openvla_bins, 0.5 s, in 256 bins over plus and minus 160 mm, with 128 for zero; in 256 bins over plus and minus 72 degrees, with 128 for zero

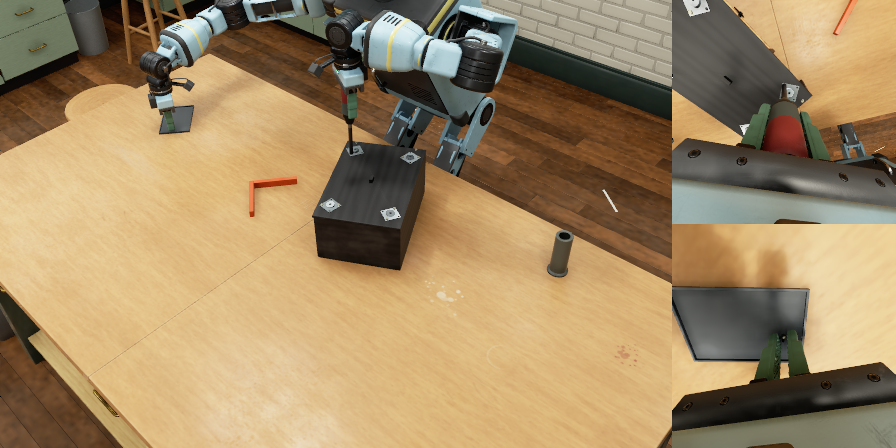R -516 -310 2179, 6 74 67, 30 62 -72, 10. L 34 -282 1706, 6 75 66, -27 -63 73, 36. Base. Camera 1210, -6 -74 -67

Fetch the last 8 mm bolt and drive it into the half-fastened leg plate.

128 128 128 128 128 128 23 128 130 130 128 128 128 2 128 128 128
